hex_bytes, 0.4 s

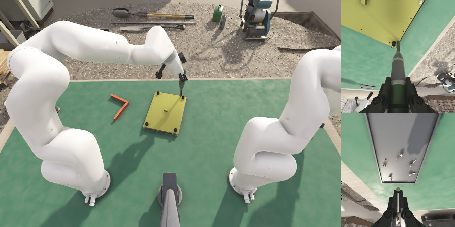R 724 724 494, 8 93 36, -98 0 21, 3. L 59 600 624, 44 89 12, -25 0 97, 29. Camera 795, 0 84 55, 100 0 0

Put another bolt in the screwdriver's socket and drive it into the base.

800800800800800800F7780A7FD805800800800FF1
